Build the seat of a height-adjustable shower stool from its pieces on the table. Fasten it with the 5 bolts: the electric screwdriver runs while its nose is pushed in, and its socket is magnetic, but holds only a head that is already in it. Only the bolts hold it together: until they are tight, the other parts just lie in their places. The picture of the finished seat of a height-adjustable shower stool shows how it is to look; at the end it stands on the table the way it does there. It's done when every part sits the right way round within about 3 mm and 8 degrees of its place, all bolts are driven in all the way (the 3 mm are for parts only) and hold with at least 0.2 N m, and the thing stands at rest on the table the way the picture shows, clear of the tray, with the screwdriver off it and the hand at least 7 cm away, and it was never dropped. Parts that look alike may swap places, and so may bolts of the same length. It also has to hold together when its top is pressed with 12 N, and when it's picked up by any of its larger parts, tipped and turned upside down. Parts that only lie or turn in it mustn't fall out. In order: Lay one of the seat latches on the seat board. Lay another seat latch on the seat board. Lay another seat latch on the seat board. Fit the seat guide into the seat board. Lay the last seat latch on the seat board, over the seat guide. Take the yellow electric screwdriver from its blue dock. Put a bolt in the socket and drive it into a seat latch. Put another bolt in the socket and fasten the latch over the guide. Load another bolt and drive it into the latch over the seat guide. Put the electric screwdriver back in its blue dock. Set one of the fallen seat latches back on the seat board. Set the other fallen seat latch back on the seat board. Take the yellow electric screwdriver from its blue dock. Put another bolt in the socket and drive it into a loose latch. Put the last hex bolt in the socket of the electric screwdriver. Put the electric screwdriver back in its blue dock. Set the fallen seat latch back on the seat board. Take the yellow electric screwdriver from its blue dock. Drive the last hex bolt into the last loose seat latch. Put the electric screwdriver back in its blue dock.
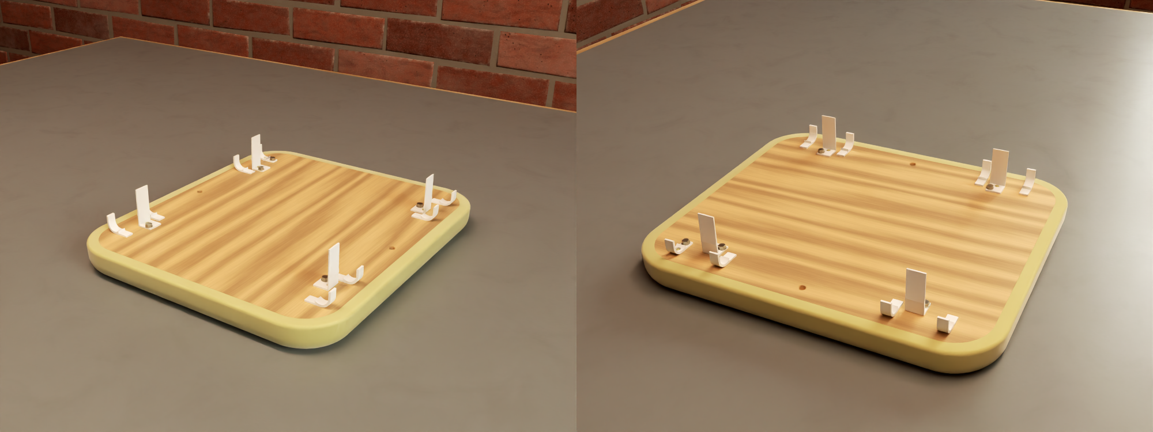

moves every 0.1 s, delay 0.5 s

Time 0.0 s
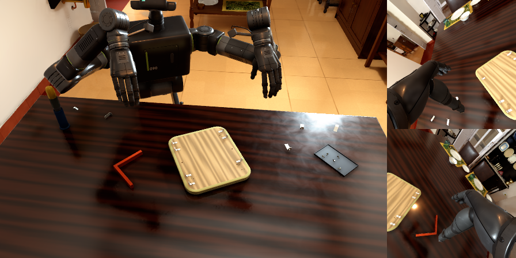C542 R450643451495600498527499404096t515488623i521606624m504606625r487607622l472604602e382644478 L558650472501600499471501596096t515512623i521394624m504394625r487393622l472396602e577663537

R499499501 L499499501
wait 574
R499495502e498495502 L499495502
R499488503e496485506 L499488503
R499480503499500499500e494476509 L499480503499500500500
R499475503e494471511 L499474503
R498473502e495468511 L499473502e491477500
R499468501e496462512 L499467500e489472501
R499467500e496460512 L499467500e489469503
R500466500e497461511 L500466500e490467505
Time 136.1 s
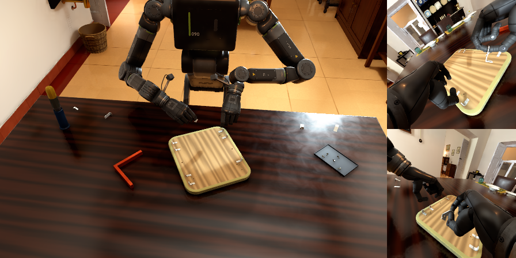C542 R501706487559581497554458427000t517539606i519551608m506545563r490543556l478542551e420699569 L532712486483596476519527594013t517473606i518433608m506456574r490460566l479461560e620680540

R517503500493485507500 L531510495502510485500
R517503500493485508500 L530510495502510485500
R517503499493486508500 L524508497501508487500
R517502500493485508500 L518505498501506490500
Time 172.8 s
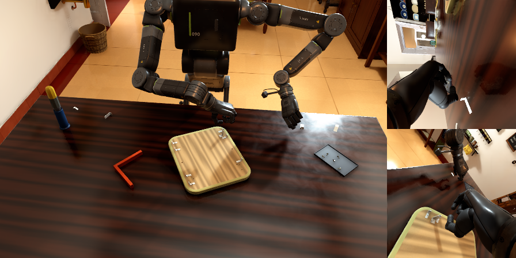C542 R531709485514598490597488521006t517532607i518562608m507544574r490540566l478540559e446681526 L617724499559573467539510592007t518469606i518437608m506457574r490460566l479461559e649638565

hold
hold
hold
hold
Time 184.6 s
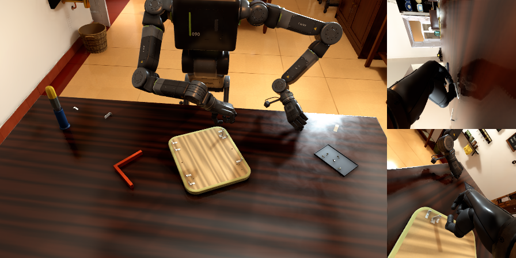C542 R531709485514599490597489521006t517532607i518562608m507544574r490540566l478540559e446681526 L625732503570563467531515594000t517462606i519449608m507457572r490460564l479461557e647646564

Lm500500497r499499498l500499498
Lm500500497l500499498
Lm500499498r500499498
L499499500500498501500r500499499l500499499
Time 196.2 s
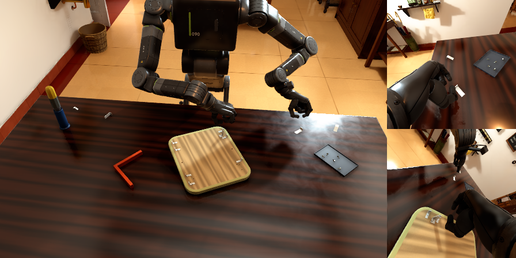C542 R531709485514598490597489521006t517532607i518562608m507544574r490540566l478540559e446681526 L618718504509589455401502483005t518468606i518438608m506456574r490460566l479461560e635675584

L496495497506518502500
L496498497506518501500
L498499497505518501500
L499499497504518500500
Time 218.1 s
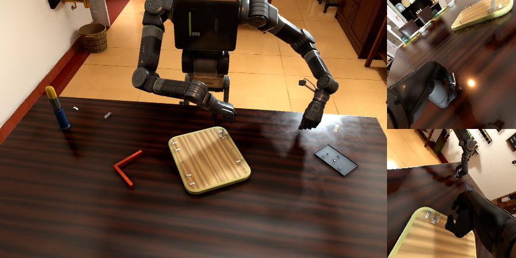C542 R532709485514598490597489521006t517532607i518562608m507544574r490540566l478540559e446681526 L623731501480598497545512588000t518462606i519450608m507455563r490457556l478458551e634673597

L499502500508493514500
L499502500507494512500
L499503501505496508500
L499503501503498504500
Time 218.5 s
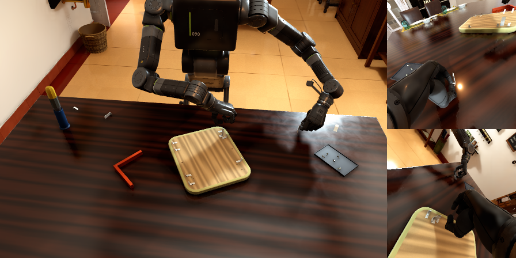C542 R531709485514598490597489521006t517532607i518562608m507544574r490540566l478540559e446681526 L623732502458591506533509594000t518462606i519450608m507455563r490457556l478458551e634675593

hold
hold
hold
hold
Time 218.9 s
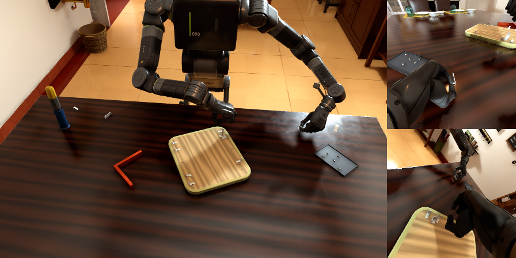C542 R531709485514598490597489521006t517532607i518562608m507544574r490540566l478540559e446681526 L622733502441580511522503597000t518462606i519450608m507455563r490457556l478458551e633677589

hold
hold
hold
L499499500
L499500500
hold
L499500500
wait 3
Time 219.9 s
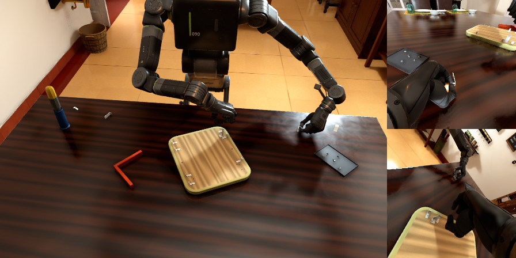C542 R531709485514599490597489521006t517532607i518562608m507544574r490540566l478540559e446681526 L622734502439579511521502598000t518462606i519450608m507455563r490457556l478458551e633678589

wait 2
Le494508499
Lt500494498
Lt500497499i500503498
Lt500501500i500500501
Li500499500
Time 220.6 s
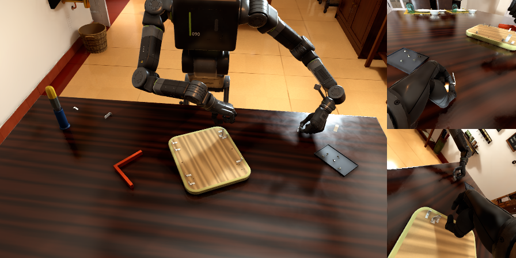C542 R531709485514598490597489521006t517532607i518562608m507544574r490540566l478540559e446681526 L622734502439579511521502598000t518462606i519450608m507455563r490457556l478458551e633678588

Lt500502500i500498500
Lt501502500i500498500
Lt500503500i499497500
Lt500506500i499491500m500501505r500501502l500501501
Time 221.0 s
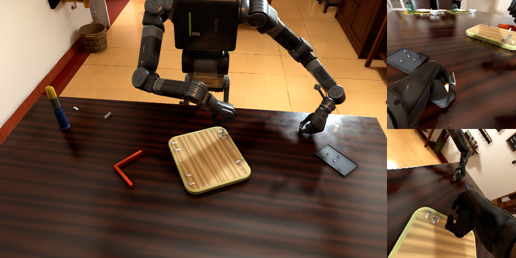C542 R531709485514598490597489521006t517532607i518562608m507544574r490540566l478540559e446681526 L622734502439579511521502598000t517462606i519449608m507455563r490457556l478458551e631680588

Lt500504500m500502507r500502506l500502505
Lt500501500m500501508r500501504l500501504
Lm500500506r500501503l500500504
L501495500r500502504l501501504
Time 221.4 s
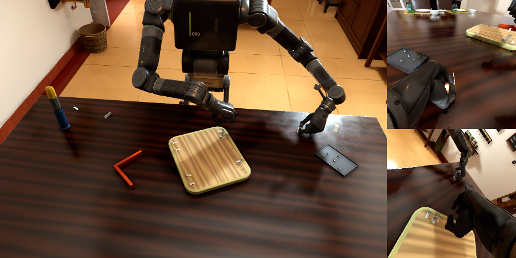C542 R531709485514599490597489521006t517532607i518562608m507544574r490540566l478540559e446681526 L622734502439579511521502598000t518464606i519447608m507455563r490457556l478458551e631680588

L505488499i500500499m499500502l501501504
L507484499m499500502r500501503
L506485499r500500502
L504490499
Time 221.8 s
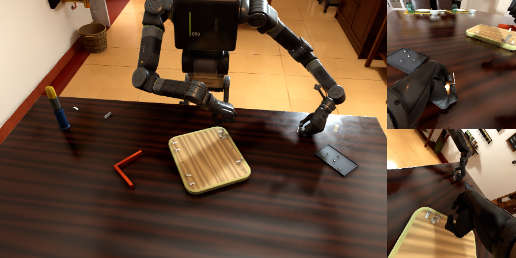C542 R531709485514599490597489521006t517532607i518562608m507544574r490540566l478540559e446681526 L622734502439579511521502598005t518468606i518439608m507457571r490459560l478460555e631680588

Lr500499501
L500498500
hold
hold
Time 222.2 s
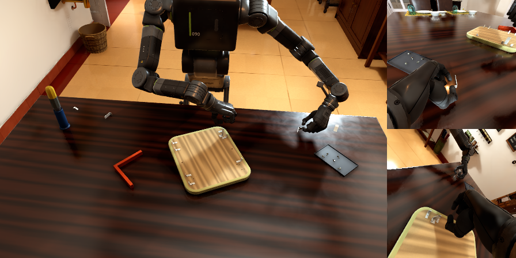C542 R531709485514599490597489521006t517532607i518562608m507544574r490540566l478540559e446681526 L624730502439579511521502598005t518468606i518438608m506457574r490461565l479461559e633678588

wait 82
L499499501500499500500
L499499501500495498500
L498499502501490495500
L497498503503487493500
L497498504503485493500
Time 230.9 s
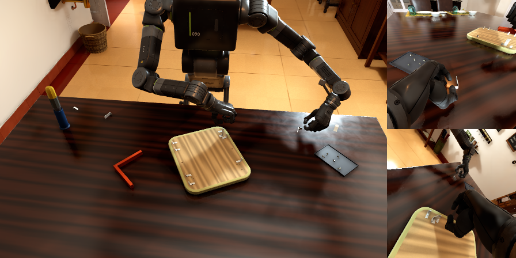C542 R531709485514599490597489521006t517532607i518562608m507544574r490540566l478540559e446681526 L625728501439579511521502598005t518468606i518438608m506457574r490460566l479461559e633677588

L498497503503484492500
L497498503503483492500
L497498503503483492500
L497499503503484492500
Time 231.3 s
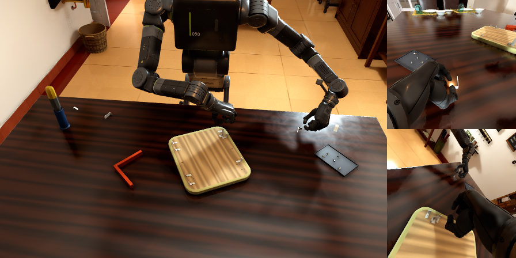C542 R532709485514599490597489521006t517532607i518562608m507544574r490540566l478540559e446681526 L625728502442581507512500599005t518468606i518438608m506457574r490460566l479461559e633677592

L497498502502484492500e499494512
L496499502502484493500
L496499503503484493500
L497499503503483492500
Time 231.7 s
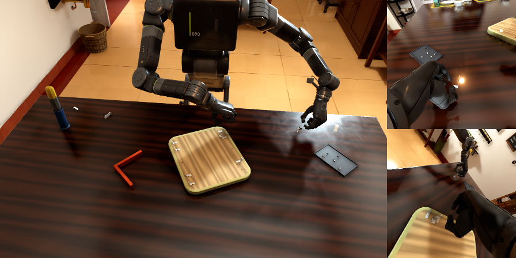C542 R531709485514599490597489521006t517532607i518562608m507544574r490540566l478540559e446681526 L624728503451587498487495599005t518468606i518438608m506457574r490460566l479461559e633673601

L497499502503483491500
L497499501503483492500t500501500i500499500
L497499501503483492500
L497499502503484492500
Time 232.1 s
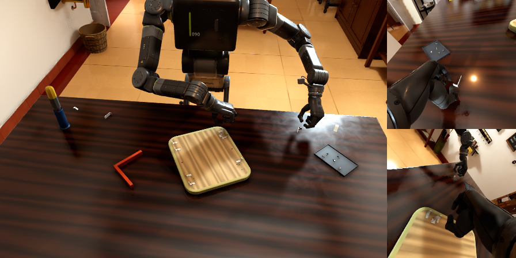C542 R531709485514599490597489521006t517532607i518562608m507544574r490540566l478540559e446682526 L623728504462592491465495593005t518468606i518438608m506457574r490460566l479461559e632671607

L497499502504484492500
L497498502504483492500
L497498501503483492500
L497499501503484492500
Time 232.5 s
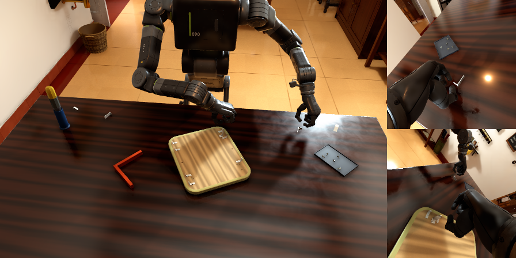C542 R531709485514598490597489521006t517532607i518562608m507544574r490540566l478540559e446682526 L623727505476596487442496581005t518468606i518438608m506457574r490460566l479461559e624680609

L496499501503484492500
L496499501503484492500e487514482
L497499501503485492500
L498499501503486492500
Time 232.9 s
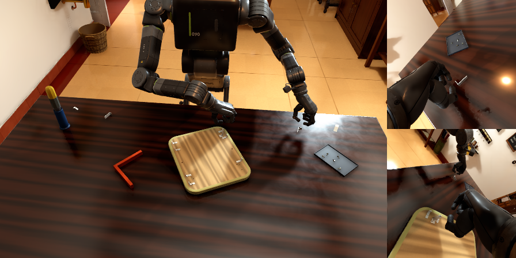C542 R531709485514598490597489521006t517532607i518562608m507544574r490540566l478540559e446682526 L622727506490599488424501565006t518468606i518437608m506457574r490460566l479461559e615689606

L498499501503488494500
L498499501502492497500
hold
hold
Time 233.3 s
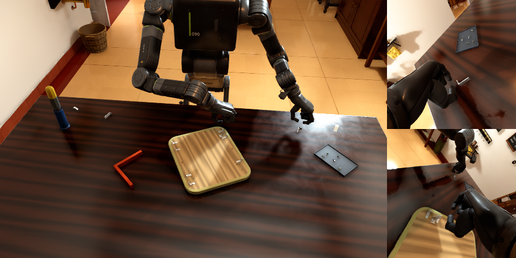C542 R531709485514598490597489521006t517532607i518562608m507544574r490540566l478540559e446681526 L621727507504599490411508545006t518468606i518437608m506457574r490460566l479461559e609696600

hold
hold
L499499500500500499500
hold
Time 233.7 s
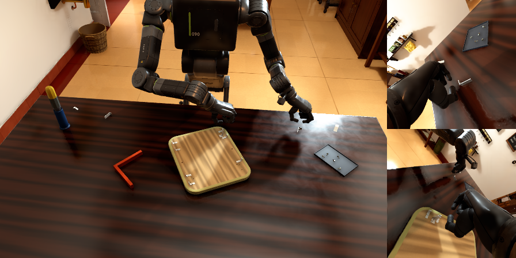C542 R531709485514599490597489521006t517532607i518562608m507544574r490540566l478540559e446681526 L621727507512599495406513532006t518468606i518437608m506457574r490460566l479461559e604700594

hold
hold
hold
hold
hold
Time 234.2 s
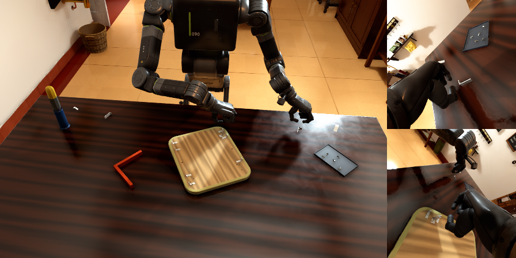C542 R532709485514598490597489521006t517532607i518562608m507544574r490540566l478540559e446681526 L621727507513599495406514532006t518468606i518437608m506457574r490460566l479461559e604700594

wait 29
L497501495
L495505486
L495509484
L496511489500500501500
L498512495
L499511499500500500500
L499508501e502499501
L499503501
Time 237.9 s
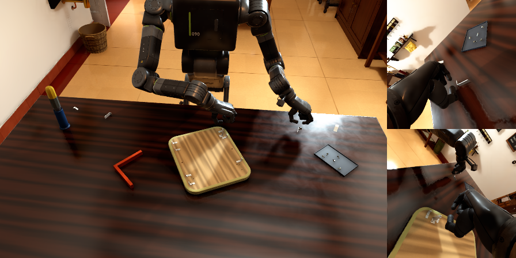C542 R532709485514598490597489521006t517532607i518562608m507544574r490540566l478540559e446681526 L620728505513599495406514532006t518468606i518437608m506457574r490460566l479461559e603701591

hold
hold
hold
hold
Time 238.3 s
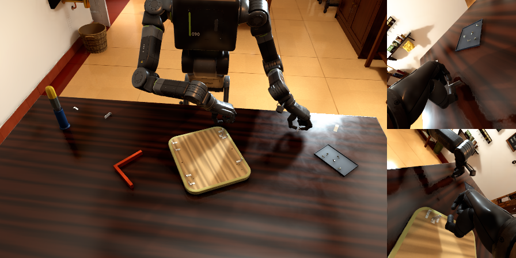C542 R531709485514599490597489521006t517532607i518562608m507544574r490540566l478540559e446681526 L619733501512599495406513532006t518468606i518437608m506457574r490460566l479461559e602702589

L500499500
hold
L501499499
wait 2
Lt500499500i500501500
Lt500495500i500505500
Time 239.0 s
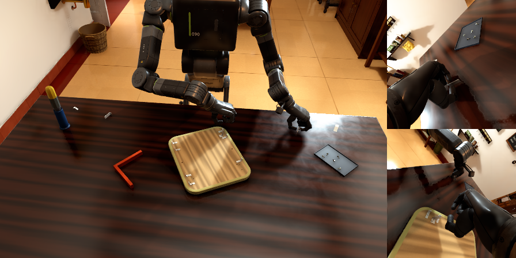C542 R531709485514598490597489521006t517532607i518562608m507544574r490540566l478540559e446681526 L619734502512599495406513532006t518468606i518437608m506457574r490460566l479461559e602702589

hold
Li500505500
Li501505500
Lt500499500i501505500
Lt500499500i501505500
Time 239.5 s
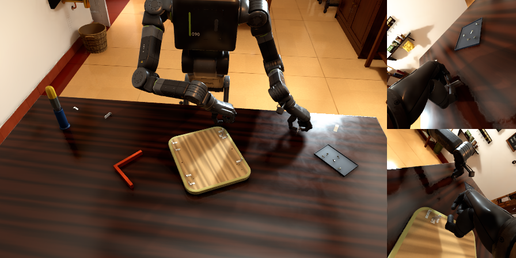C542 R531709485514599490597489521006t517532607i518562608m507544574r490540566l478540559e446682526 L620734501512599495406513532005t518468606i518438608m506457574r490460566l479461559e603702589

Lt500498500i500504500
Lt500497500
Lt500501500i500501499
Lt500499499i500503498m500500499
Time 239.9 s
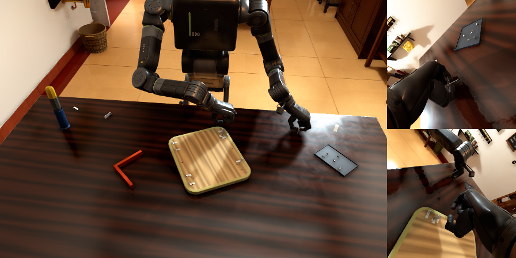C542 R531709485514599490597489521006t517532607i518562608m507544574r490540566l478540559e446682526 L620734501512599495406513532000t518463606i519444608m506457574r490460566l479461559e603702589

Lt501496498i501505497m500500497r500500497l500500498
Lt501494497i501506497l501500497
Lm500500497r500500497
Lt500494497i501506497m500500497r500500497l501499497
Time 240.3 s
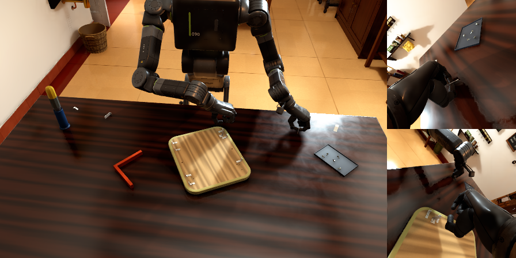C542 R531709485514598490597489521006t517532607i518562608m507544574r490540566l478540559e446682526 L620734501512599495406513532000t518462607i519448609m506457574r490460566l479461559e603702589

Lm500500497r500500497
Lm500500497r500500497l500500498
L499494501m500500497r500500497l500500498
L499486501m500500497l500500498
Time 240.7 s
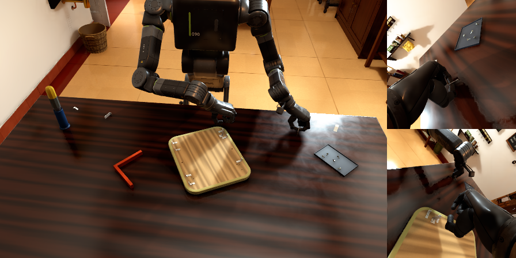C542 R531709485514599490597489521006t517532607i518562608m507544574r490540566l478540559e446682526 L620734501512599495406513532000t518462606i519449608m506457571r490460563l479461557e603702589

L500482501m500500497r500499498l500499498
L500481500
L499487500m500499498r499499499l500499499
Lr499499499
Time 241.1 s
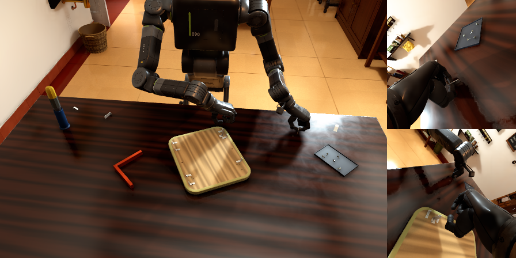C542 R531709485514599490597489521006t517532607i518562608m507544574r490540566l478540559e446682526 L620734501512599495406513532000t517462606i519449608m506457568r490460560l479460554e603702589

Lm500499499l500499499
Lm500499499r500499499
Lr500498499
hold
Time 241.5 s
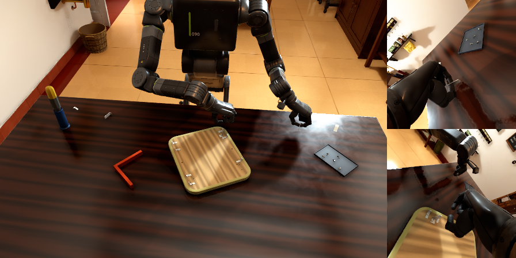C542 R531709485514599490597489521006t517532607i518562608m507544574r490540566l478540559e446682526 L620727502512599495406513532000t517462606i519449608m506457564r490459557l479459552e603702588

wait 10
Lt501493497
hold
hold
hold
hold
hold
hold
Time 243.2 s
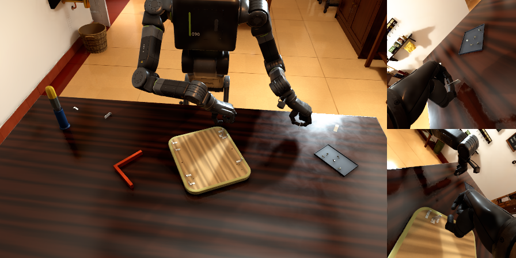C542 R531709485514599490597489521006t517532607i518562608m507544574r490540566l478540559e446682526 L620727502512599495406513532000t517462606i519449608m506455562r490457556l478458551e604702588

hold
hold
hold
hold
hold
hold
Lt501494496
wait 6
Lt501494497
hold
hold
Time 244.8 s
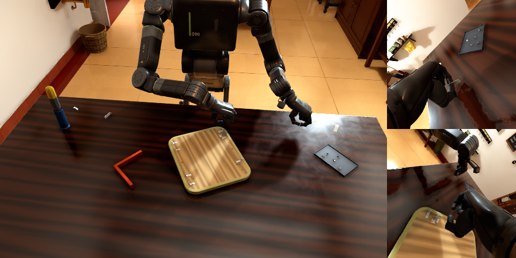C542 R531709485514599490597489521006t517532607i518562608m507544574r490540566l478540559e446682526 L620727502512599495406513532000t517461606i519449608m506455562r490457556l478458551e604702588

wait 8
R498498500501501500500 L495497499498500500500
R496495498503506498500 L483494497494502501500
R493491497504511496500 L470491495490503502500
R490488497506514495500 L460488493487504502500e486505509
R489486496507516495500 L455487492485505503500
R489486496507517495500 L454486492484506504500
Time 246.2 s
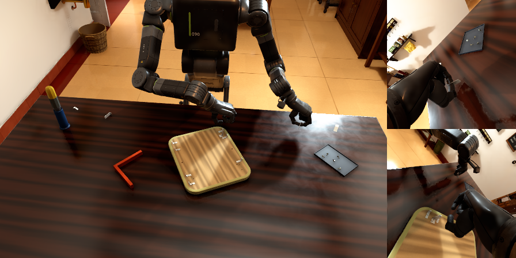C542 R531709485514599490597489521006t517532607i518562608m507544574r490540566l478540559e446682526 L620727502512599495406513532000t517461606i519449608m506455562r490457556l478458551e604702588

R490486496507517494500 L454486492484506504500e482504511
R489487496507516494500 L455486491484506505500
R489487495507516494500 L454487490484506506500
R488487495507517495500 L453488489485506506500e483503505
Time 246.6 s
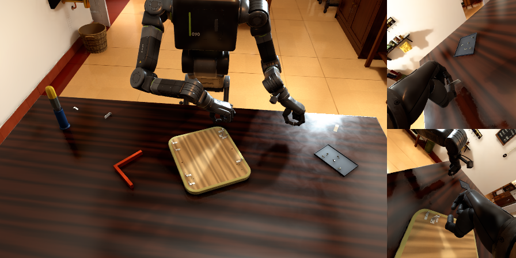C542 R529706484517598493598483507006t517532607i518562608m507544574r490540566l478540559e443683528 L609724499510598482407515533000t517461606i519449608m506455562r490457556l478458551e599704590

R488486496507517495500 L453487489485507506500e492502501
R489486496507517495500 L454487490486508507500e502501497
R490486496507516494500 L456487492487508508500e500501497
R490485496507516494500 L457487491487508509500e495502497
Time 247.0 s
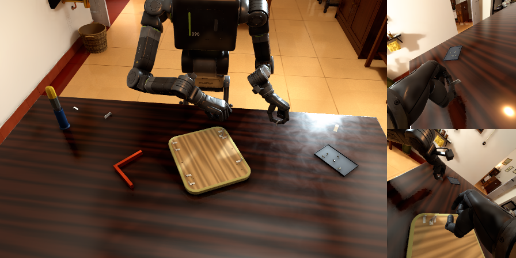C542 R526700482525597498595476481006t517532607i518562608m507544574r490540566l478540559e438685532 L590718495502591459409518537000t517461606i519449608m506455562r490457556l478458551e591705594

R489487496507517495500 L457487490487508509500e497502493
R489487495507517495500 L456487490488509509500e502502487
R491489496506516495500 L456487490489509509500
R495495496506513496500 L456488490490509509500e496503485
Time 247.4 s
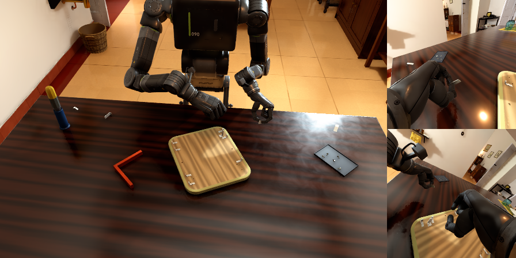C542 R522694481532595501585472456006t517532607i518562608m507544574r490540566l478540559e434687536 L569713490489580441411519542000t517461606i519449608m506455562r490457556l478458551e587706595

R500501498504510497500 L457489490491510509500e503502478
R506509499502505498500 L460489489492510509500
R509512500 L464490490493509508500e495502482
R506508501 L471491492495507506500e501501480
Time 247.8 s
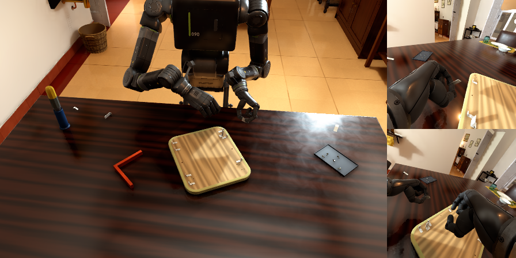C542 R518688479541591502569471434006t517532607i518562608m507544574r490540566l478540559e432690539 L550707486472566430415516549000t517461606i519449608m506455562r490457556l478458551e586707591

L482494495497504504500e506499481
L492497498499502502500
hold
hold
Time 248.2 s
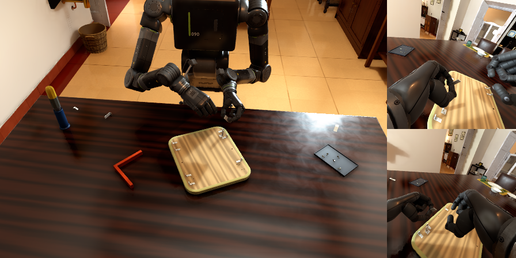C542 R518688478546589501557472422006t517532607i518562608m507544574r490540566l478540559e433692542 L532702481455551427420513559000t517461606i519449608m506455562r490457556l478458551e584709584

hold
hold
hold
hold
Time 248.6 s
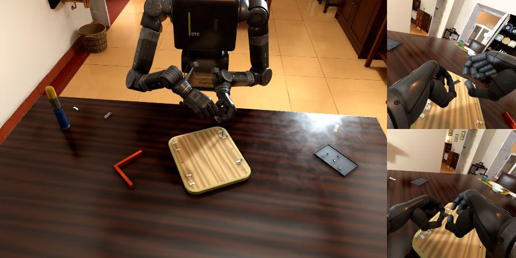C542 R519690478546589501557472423006t517532607i518562608m507544574r490540566l478540559e434693543 L523699479447544428423511563000t517461606i519449608m506455562r490457556l478458551e584709577

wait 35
R501503500501501499500
R504509500502502498500
R506513500503502497500
R506512500
R505508500
R505507500500500499500
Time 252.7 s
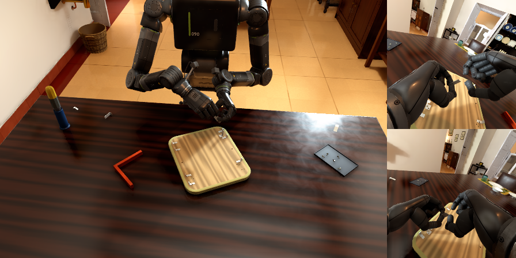C542 R519690478546589501557472423006t517532607i518562608m507544574r490540566l478540559e434693543 L523699479446544428423511564000t517461606i519449608m506455562r490457556l478458551e585709577

R504505501
hold
hold
hold
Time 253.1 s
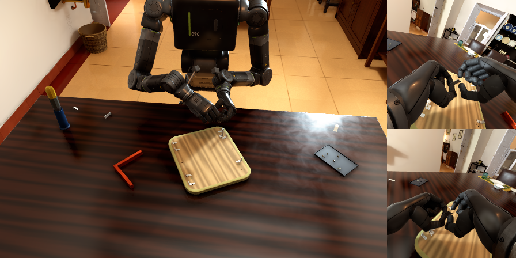C542 R522695478548587503554473421006t517532607i518562608m507544574r490540566l478540559e436695545 L523699479446544428423511564000t517461606i519449608m506455562r490457556l478458551e585709577

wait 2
Rt500504500i500496500
Rt500505500
Ri500495500
Ri501495500
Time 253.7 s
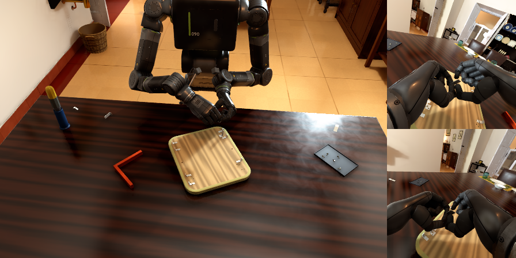C542 R523697478549587503554472421006t517532607i518562608m507544574r490540566l478540559e437696546 L523699479446544428424511564000t517461606i519449608m506455562r490457556l478458551e585709577

Ri501495500
Rt500501500i501495500
Rt500502500i500496500
Rt500504500
Rt500501499i500499499
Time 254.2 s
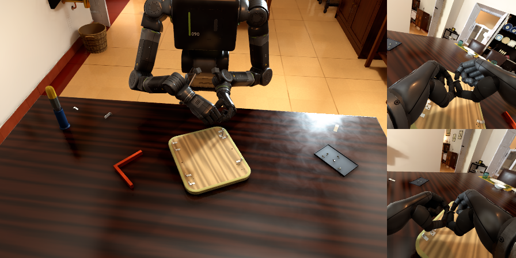C542 R523697478549587503554472421000t517536607i518558608m507544574r490540566l478540559e437696546 L523699479446544428424511564000t517461606i519449608m506455562r490457556l478458551e585709577

Rt501502498i501497498m500500498r500500499l501500499 Li501506496
Rt501505496i501495496m500500497r500500497l501500497
Ri501495497m500500497
Rt501506497i501494497m500500497r500500497l500500498
